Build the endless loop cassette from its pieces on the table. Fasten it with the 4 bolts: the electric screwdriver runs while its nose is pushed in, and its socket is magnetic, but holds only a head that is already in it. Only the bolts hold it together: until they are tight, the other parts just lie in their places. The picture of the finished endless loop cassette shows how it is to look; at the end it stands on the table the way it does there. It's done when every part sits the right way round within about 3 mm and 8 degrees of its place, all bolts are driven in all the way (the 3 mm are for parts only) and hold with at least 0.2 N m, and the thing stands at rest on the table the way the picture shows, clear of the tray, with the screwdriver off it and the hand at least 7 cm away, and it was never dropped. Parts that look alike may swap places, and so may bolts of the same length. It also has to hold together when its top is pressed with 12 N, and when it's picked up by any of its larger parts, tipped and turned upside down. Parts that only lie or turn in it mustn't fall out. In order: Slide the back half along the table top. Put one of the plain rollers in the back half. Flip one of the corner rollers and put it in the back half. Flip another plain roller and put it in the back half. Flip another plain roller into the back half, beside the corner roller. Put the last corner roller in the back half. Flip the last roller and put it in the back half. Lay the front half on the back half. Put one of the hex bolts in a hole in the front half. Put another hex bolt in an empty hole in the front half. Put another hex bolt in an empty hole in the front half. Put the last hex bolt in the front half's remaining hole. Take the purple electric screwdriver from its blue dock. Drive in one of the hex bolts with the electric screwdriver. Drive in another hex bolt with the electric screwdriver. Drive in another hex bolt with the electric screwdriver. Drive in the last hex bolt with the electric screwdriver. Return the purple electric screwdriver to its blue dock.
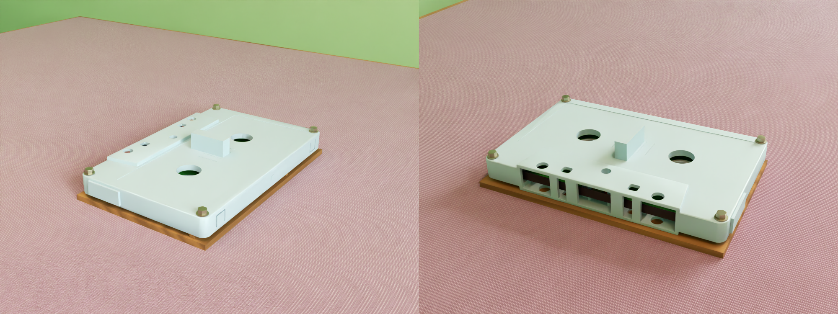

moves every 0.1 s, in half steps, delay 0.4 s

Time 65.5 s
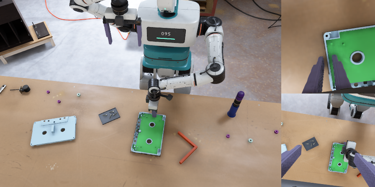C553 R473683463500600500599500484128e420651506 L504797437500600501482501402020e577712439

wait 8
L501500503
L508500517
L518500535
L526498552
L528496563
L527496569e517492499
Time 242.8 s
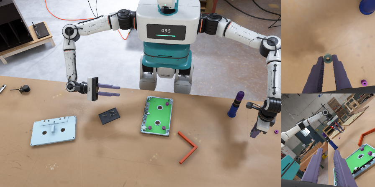C553 R458752446599500483490576436027e391706518 L629782395499600499548501588020e646698466

L423500539502536501500e496494495
Re499506502 L425498540502536501500
L426496538501536503500e490492489
L426500538502536501500
L424498537500538500500
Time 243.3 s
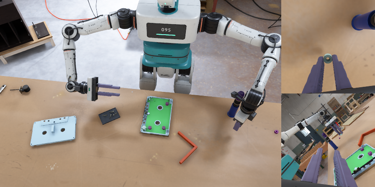C553 R458753446599500483490577436027e392706518 L608782405500600500575500566020e646697467

L425504540500538500500
L426502538502536501500
L424498537502536501500e471492472
L424498537500536500500
L425500540500536500500
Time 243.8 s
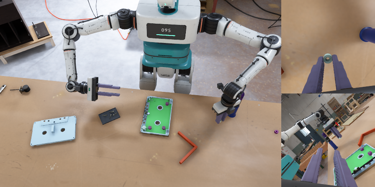C553 R458752446599500483489577436027e392706518 L588781415500600500593500536020e642696463

L424502541502536501500
L425502540501536503500e455494466
Re500500496 L423500539501536503500
L423500539500536500500
L425500540500536500500e438498467
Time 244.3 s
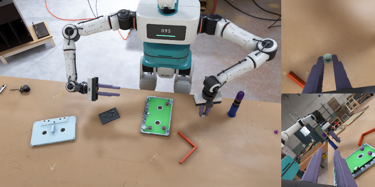C553 R458752446599500483489577436027e391706518 L567781426501600500600499503020e632695454

L426496538500536500500
L427498536502538501500
L424500537502538501500
L423502539501536503500
L421500538499536502500e422498481
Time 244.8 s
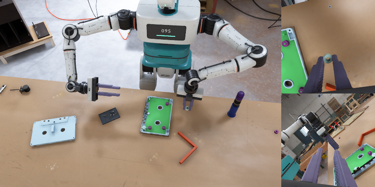C553 R458752446599500483489577437027e391707518 L547781437500600500595500469020e616694445

L424502537500536500500
L426504538500536500500
L426502538501536503500
L424498537501536503500
L426500538499536502500
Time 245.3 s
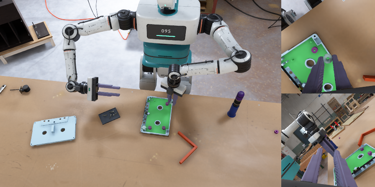C553 R458752446599500483489576436027e391706518 L526781447500600500578500438020e595694439

L429504537499536502500e424502508
L435508534500536500500
L455524526500534500500
L474540514501528503500
L490542505501518503500
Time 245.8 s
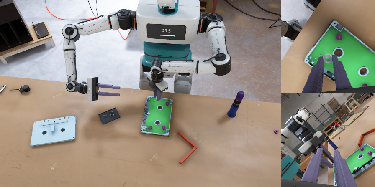C553 R458752446599500483490577436027e391706518 L505782457500600500552500415020e573696439

L497536501500510500500
L500520500
L500506500
L500500500
hold
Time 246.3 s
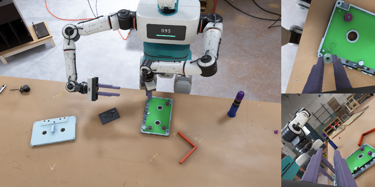C553 R458752446599500483489577436027e391706518 L496790462500600501530501404020e565702441

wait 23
L500502500
L499504502
L501506503
L501508503
L500508500
L500506500
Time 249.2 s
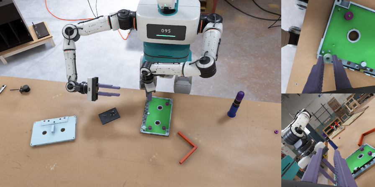C553 R458752446599500483489577436027e391706518 L496792462500600501529500404020e565703441

L500506500
L500508500
L500510500
L500510500
L500508500
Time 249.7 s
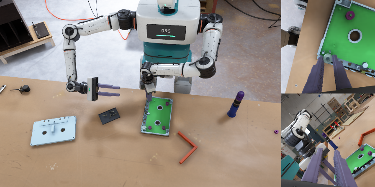C553 R458752446599500483489577436027e391706518 L496794462500600501529501404020e565704441

hold
hold
hold
hold
hold
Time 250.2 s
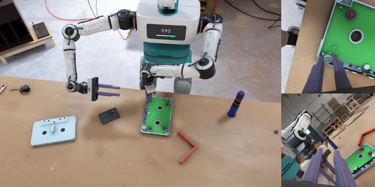C553 R458752446599500483489577436027e391706518 L496796462500600501529500404020e564705442

hold
hold
hold
hold
hold
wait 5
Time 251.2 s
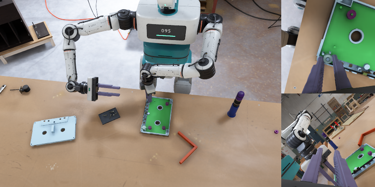C553 R458752446599500483489577436027e391706518 L496796462500600501529500404020e564705442

hold
hold
hold
hold
hold
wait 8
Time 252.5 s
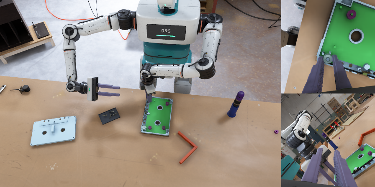C553 R458752446599500483489577436027e391706518 L496796462500600501529500404020e564705442

hold
hold
hold
hold
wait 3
L500500500500500500514
